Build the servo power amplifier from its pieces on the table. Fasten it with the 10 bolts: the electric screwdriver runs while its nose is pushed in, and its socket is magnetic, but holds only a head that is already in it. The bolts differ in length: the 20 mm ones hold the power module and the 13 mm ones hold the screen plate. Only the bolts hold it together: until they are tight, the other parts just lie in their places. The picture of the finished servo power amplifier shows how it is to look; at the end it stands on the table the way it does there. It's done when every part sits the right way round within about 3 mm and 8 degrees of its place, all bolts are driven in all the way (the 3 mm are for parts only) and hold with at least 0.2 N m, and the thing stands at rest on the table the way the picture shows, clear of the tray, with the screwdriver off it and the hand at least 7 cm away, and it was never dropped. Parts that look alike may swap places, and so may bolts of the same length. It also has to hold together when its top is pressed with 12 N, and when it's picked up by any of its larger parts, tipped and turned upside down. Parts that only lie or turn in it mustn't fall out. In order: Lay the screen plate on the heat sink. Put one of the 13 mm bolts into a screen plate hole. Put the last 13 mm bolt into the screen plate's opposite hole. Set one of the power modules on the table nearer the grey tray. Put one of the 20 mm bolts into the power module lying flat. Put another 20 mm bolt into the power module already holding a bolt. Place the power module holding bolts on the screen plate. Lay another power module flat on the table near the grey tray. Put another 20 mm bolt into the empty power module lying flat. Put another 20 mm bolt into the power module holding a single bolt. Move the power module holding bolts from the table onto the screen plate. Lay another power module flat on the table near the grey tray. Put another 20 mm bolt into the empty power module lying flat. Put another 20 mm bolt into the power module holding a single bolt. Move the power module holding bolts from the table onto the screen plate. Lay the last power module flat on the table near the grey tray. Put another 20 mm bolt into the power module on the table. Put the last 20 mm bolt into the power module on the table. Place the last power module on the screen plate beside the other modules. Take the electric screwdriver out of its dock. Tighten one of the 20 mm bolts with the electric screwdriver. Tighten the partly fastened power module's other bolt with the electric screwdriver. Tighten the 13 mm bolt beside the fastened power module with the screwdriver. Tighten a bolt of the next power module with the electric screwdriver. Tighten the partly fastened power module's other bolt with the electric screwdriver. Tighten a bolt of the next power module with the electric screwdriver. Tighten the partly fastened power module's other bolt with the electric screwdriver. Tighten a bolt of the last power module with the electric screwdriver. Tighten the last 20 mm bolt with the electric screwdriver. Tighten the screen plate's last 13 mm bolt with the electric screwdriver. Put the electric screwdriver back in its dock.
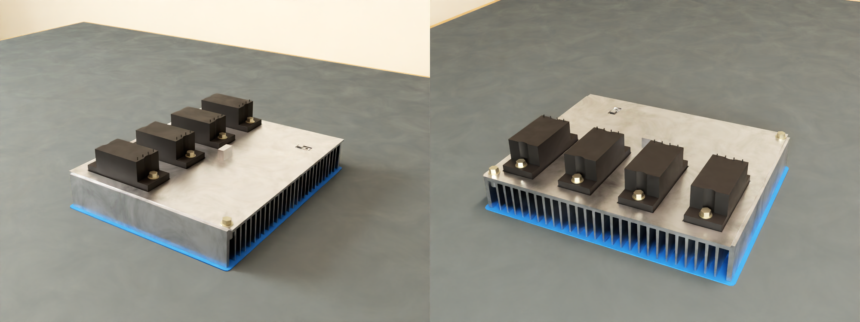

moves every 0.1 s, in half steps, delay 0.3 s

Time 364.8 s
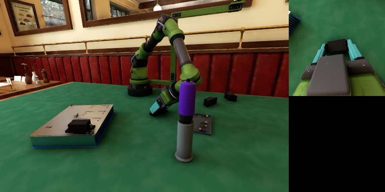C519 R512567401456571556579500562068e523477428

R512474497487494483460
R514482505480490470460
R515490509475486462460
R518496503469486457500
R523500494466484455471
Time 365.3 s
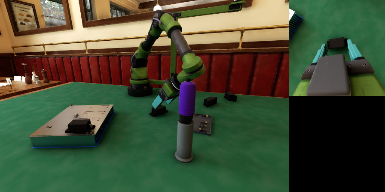C519 R515560399460576551577498563068e518471430

R526502482464482453500
R531502470464480455500
R538502457463480457500
R544504447461480457500
R549504438459482457500
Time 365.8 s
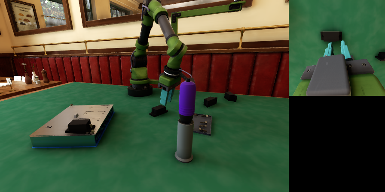C519 R520559398491597522564489576028e506455443

R552504426459482459500
R557506418459482461500e442524451
R559508413459482463500
R555508416465486467500
R548506428470490471500
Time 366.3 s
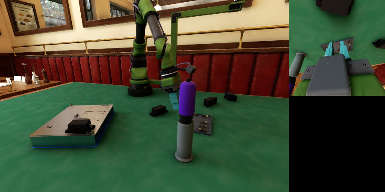C519 R533560383530595488545497589024e496453443

R537504445478492480500
R523502464485496487500
R514502481493498491500
hold
hold
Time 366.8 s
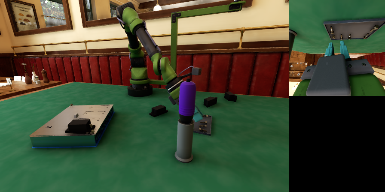C519 R546562364556576468535513593024e478465427

hold
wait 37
R500502498500500500492
R500506498
R500512498500500502500
R500518498
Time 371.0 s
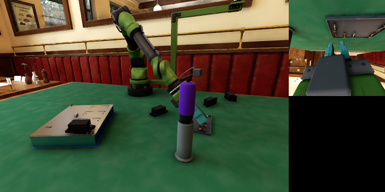C519 R548563361559573466535515592024e475469425

R500522496
R498520496
R500516500
R500510500
hold
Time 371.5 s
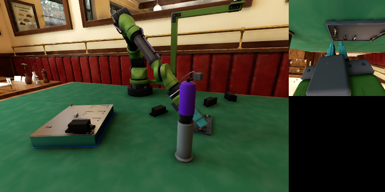C519 R548566361558574466535515592016e475471422

hold
R500500500
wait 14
R500502500
R500502500500500500484
hold
hold
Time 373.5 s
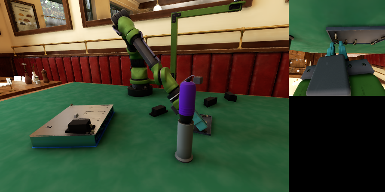C519 R548569360558574466535515592016e474473421

hold
hold
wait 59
R500496500
R500492502
R500484504
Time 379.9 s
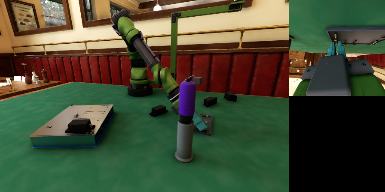C519 R548569360558574466535515592011e474474421

R497478508500498500500
R490472521500494500500
R485468539500490500500
R477470560502484500500
R472474578502478502500
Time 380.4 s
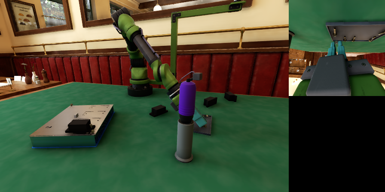C519 R547565362559574466534516593011e475471423

R467476590500474506500
R464480595497472510500
R460484595497470518500
R460486591494470528500
R461490583489470537500
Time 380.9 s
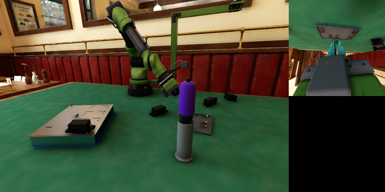C519 R540557381561575477516517597011e467461435

R462494571486470545500
R465498557486472551500
R470498544488476553500
R477496530487478555500
R480496518485480555500
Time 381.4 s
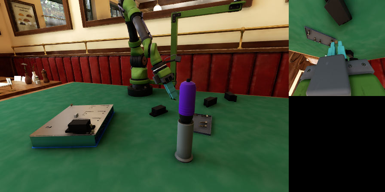C519 R529555403540590483482526595011e477447457

R483498509485484555500
R484498503487486555500
R486498497487486557500
R489498493487488557500
R493498491488490551500
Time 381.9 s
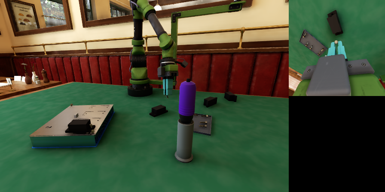C519 R523554410494597475453520586011e491443468

R495498494490492543500e536524451
R494500496493494532500
R498502498497496518500
R498502498499498508500
R500500500
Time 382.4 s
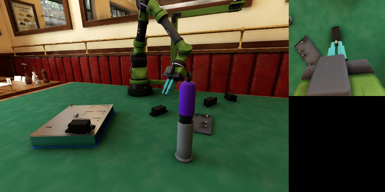C519 R521553408455581463439503579011e501447456

hold
R500500500500500500500
hold
R500500500
hold
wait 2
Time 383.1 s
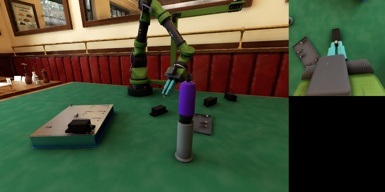C519 R521554408451578462438500579011e504449453

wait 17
R500504500
R500510500
R500522500
R500536500
R500544502
R500544502
R500538500
R500526498
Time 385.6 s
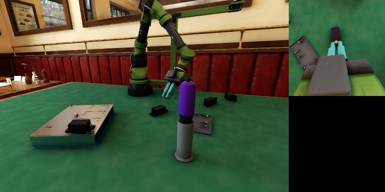C519 R521558408451578462438500579011e506451449

R502516498
R502508500
R502504500
hold
hold
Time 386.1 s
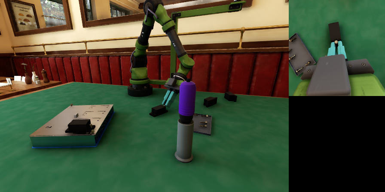C519 R521567408451578462438500579011e510456443

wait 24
R498500500
R498502500
R498504500
R500504500
R502504500
R502504500
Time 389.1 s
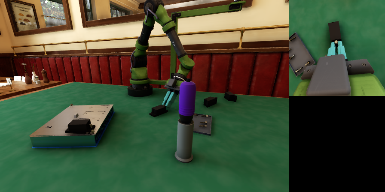C519 R521568408451578462438500579011e510456443

hold
hold
hold
hold
hold
hold
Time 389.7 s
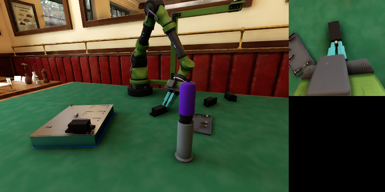C519 R521569408451578462438500579011e511457442

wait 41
R500502500
R500504500
R500506500500500500515
R500504500500500500508
hold
hold
hold
hold
